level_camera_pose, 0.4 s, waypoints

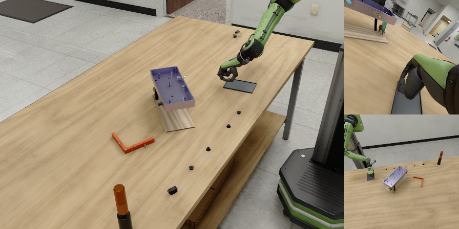R 231 896 1517, -8 100 -4, -85 -5 52, 0, tips 18 40 106, 19 53 107, 7 44 66, -10 42 59. Base. Camera 937, -2 58 81, 100 4 0
R558724629492600496415495552000t500500500i500500500m500500500r500500500 B500500500

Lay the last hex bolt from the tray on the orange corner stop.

R554721628483598496445493583000t500502499i501498499r500499501
